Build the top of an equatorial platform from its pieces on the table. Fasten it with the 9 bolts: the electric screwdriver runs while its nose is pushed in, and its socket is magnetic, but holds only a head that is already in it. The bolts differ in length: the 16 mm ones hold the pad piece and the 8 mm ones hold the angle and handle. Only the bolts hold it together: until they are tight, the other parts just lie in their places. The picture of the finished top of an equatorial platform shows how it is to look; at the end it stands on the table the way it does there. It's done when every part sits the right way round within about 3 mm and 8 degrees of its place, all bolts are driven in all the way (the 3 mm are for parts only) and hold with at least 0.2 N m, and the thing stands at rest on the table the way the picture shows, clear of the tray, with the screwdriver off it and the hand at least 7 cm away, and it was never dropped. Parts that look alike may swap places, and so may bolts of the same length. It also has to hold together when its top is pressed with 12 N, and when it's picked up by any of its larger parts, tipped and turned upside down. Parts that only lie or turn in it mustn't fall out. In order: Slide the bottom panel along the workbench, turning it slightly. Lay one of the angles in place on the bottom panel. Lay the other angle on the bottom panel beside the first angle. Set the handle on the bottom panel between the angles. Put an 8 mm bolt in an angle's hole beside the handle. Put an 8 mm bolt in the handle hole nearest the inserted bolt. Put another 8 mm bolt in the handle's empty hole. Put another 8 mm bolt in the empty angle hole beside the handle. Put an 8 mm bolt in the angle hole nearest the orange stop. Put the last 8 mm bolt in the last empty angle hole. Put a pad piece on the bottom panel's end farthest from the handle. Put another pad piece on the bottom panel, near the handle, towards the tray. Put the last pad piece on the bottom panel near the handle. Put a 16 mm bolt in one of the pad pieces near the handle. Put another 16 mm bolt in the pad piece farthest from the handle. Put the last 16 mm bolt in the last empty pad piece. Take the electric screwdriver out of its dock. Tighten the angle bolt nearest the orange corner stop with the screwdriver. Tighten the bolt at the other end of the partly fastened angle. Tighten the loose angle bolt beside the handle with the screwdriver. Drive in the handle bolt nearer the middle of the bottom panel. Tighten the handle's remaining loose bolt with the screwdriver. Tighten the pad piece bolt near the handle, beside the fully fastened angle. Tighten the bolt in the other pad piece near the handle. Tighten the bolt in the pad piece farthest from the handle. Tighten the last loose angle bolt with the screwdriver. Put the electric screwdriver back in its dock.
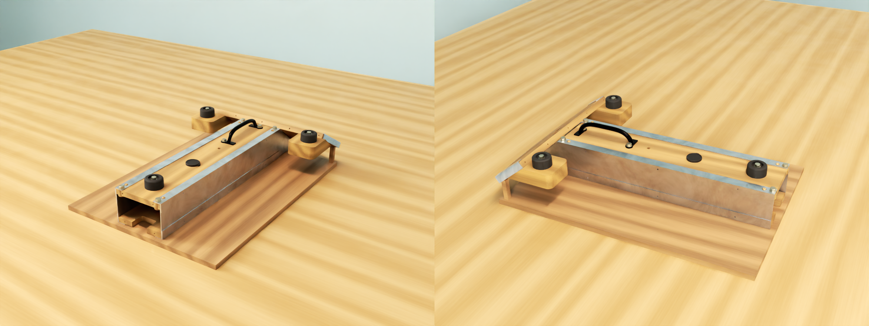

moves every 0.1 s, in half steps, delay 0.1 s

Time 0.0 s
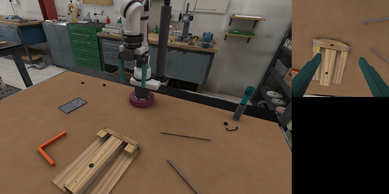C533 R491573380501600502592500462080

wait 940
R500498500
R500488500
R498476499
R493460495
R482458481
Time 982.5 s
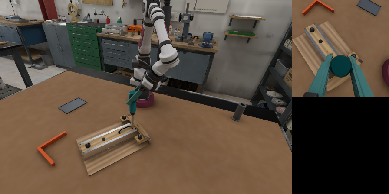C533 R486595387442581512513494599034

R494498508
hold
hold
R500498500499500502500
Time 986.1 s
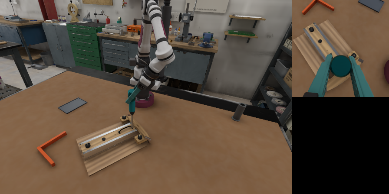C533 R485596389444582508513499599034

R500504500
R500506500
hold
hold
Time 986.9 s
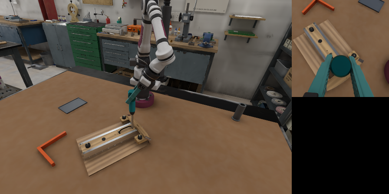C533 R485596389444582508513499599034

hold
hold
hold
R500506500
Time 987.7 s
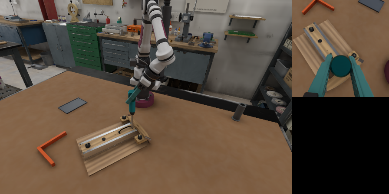C533 R485596389444582508513499599034

hold
hold
hold
hold
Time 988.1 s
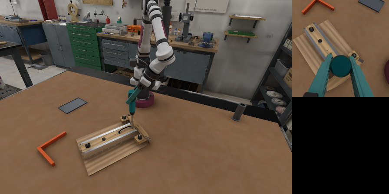C533 R485596389444582508513499599034

R498504499
hold
hold
hold
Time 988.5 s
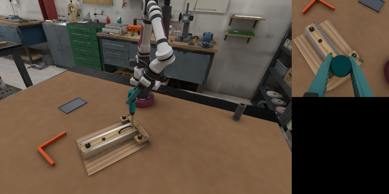C533 R485596389444582508512499599034

hold
hold
R500500500
R500496500
hold
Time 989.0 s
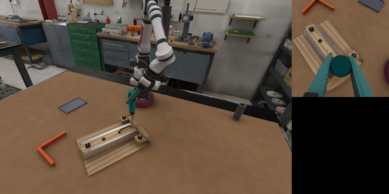C533 R485596389444582508513499599034

hold
hold
hold
hold
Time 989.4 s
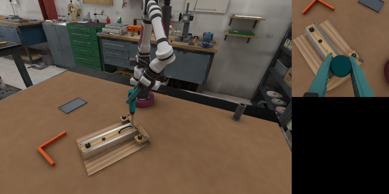C533 R485596389444582508513499599034

hold
hold
hold
hold
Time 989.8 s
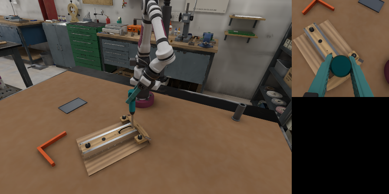C533 R485596389444582508513499599034

hold
hold
hold
hold
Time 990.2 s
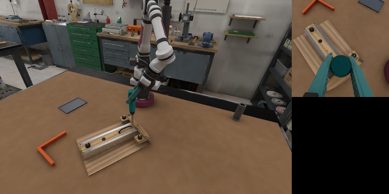C533 R485596389444582508513499599034

hold
hold
hold
hold
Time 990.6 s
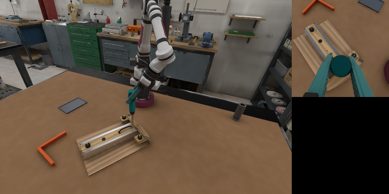C533 R485596389444582508513499599034

hold
hold
R498502495503500499500
R497504486509500499500
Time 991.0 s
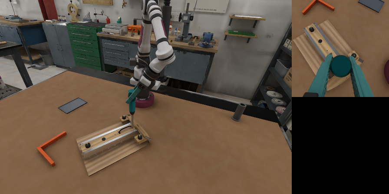C533 R485596389444582508513499599034

R497504477515500500500
R496504468520500500500
R496506464524500499500
R497508462524498499500
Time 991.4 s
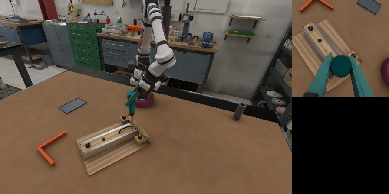C533 R485596384445582517513488598034

R497510466522498499500
R496508474518498499500
R498506484509500499500
R498504495
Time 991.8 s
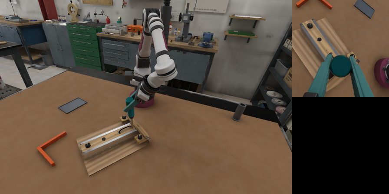C533 R484597378446578531513471595034

R500498506495498502500
R499494513490498502500
R500494511491500501500
R500494506
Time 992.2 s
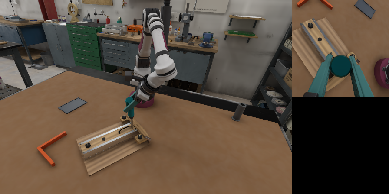C533 R484596378446579529512473596034

R501494503499500502500
R500492500
hold
hold
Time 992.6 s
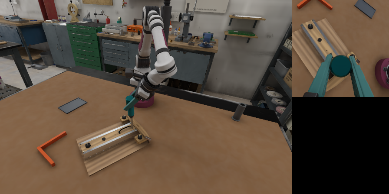C533 R484596379445579527512475596034

hold
hold
hold
hold
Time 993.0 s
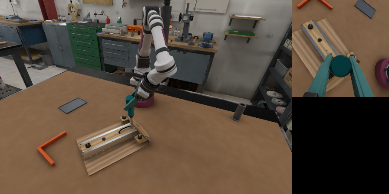C533 R484595379445579528512475596034

hold
hold
hold
hold
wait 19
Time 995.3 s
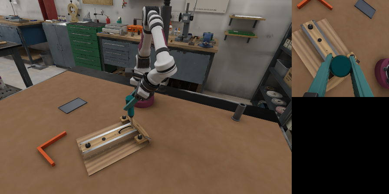C533 R484595379445579528512475596034

hold
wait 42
R502494501
R502488501
R502476501
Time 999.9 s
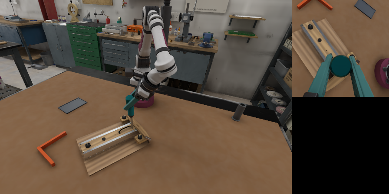C533 R484595379445579527512475596034

R502466501498500499500
R496454505493500501500
R487448510487500501500
R461462510482500501500
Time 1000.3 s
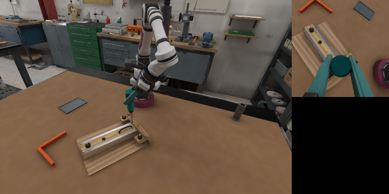C533 R484587380445580524512479597034

R434482507478502501500
R430502506479502504500
R447516508481500503500
R469528507486500503500
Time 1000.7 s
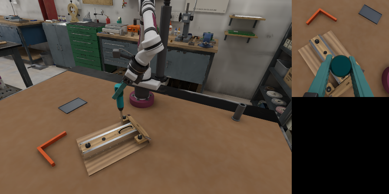C533 R473585381445582514513492599034

R489536506
R498532504498500499500
R501520503
R500508500
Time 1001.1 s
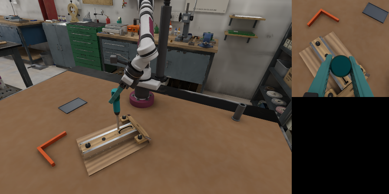C533 R469591382444582508513499599034

hold
hold
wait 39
R488500502498500495500
R476502505498500490500
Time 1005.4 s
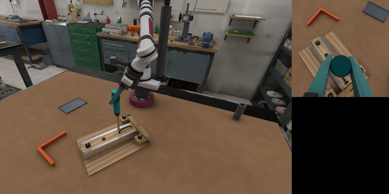C533 R469593382444583508513499599034

R465506505497500481500
R460508507496500474500
R456508507495500472500
R454510507494500474500
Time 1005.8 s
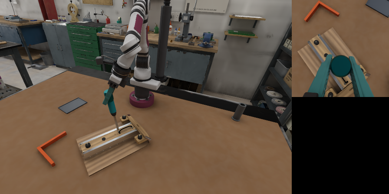C533 R461594384458591506513499599034

R463512506496500479500
R474510506495500485500
R488508502497500492500
R500506500
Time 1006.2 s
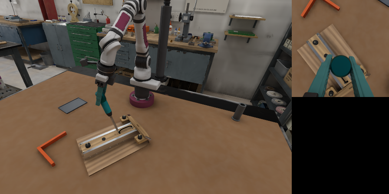C533 R454597385472596503513501599034

R504506500
hold
R502504501
R502504501
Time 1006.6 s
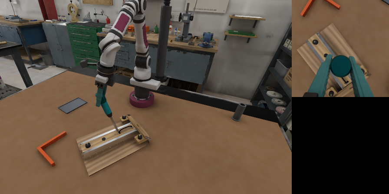C533 R455598385472596503513501599034

hold
hold
R500500500500500500500
hold
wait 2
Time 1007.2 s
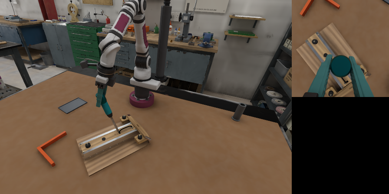C533 R455599385473596503513501599034

hold
hold
hold
hold
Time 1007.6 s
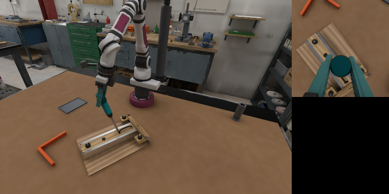C533 R455599385473596503513501599034

hold
hold
hold
hold
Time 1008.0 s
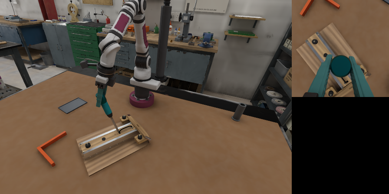C533 R455599385473596503513501599034

R497496501
R502494501501500503500
R512490498501500509500
R523488497502500516500
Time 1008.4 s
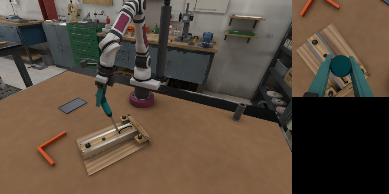C533 R455598385472596503513501599034

R533486494505500519500
R540486493506500522500
R547488491504500526500
R542492492505500524500
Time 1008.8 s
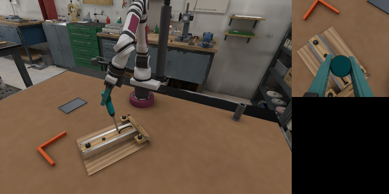C533 R461596384458591506513500599034

R535496493503500519500
R523498497502500512500
R512498498501500507500
R504498500
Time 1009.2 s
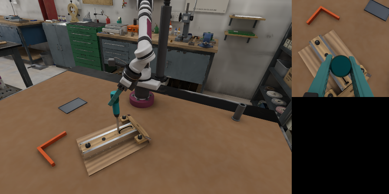C533 R468595383445584507513500599034

hold
R500500500
R500502500
R500504500
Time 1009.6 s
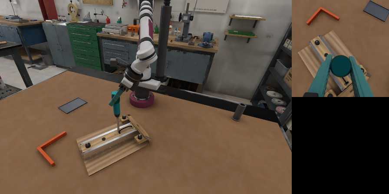C533 R469595383444582508513499599034

hold
hold
hold
hold
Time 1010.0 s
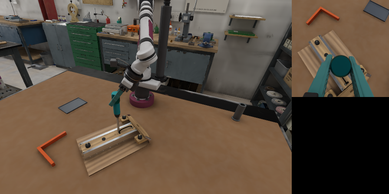C533 R469595383444582508513499599034

hold
hold
hold
hold
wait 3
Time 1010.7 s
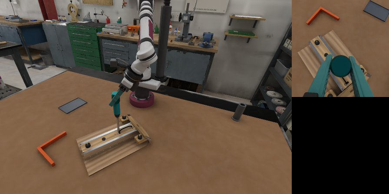C533 R469595383444582508513499599034

hold
hold
hold
hold
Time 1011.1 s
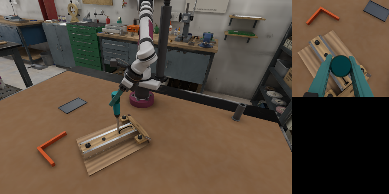C533 R469595383444582508513499599034

hold
hold
hold
hold
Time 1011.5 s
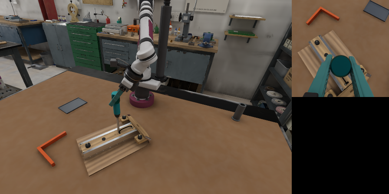C533 R469595383444582508513499599034

R500502500
R498508499
R498510499
R498508499
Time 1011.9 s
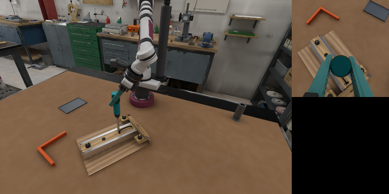C533 R469595383444582508513499599034

hold
hold
hold
hold
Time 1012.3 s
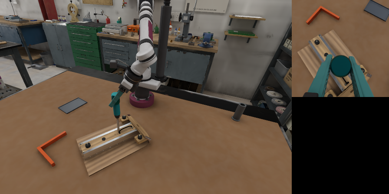C533 R468596382444583508512499599034

hold
hold
R500504500
R500506500
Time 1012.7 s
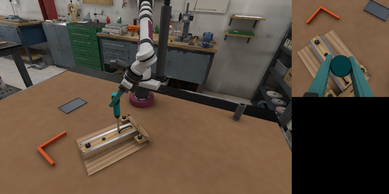C533 R468596382444583508513499599034

hold
hold
hold
hold
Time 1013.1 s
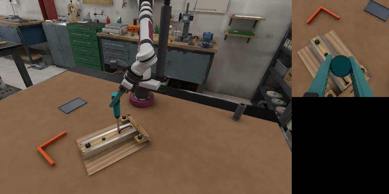C533 R469596382444582508512499599034

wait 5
R499506502
hold
R500506500
hold
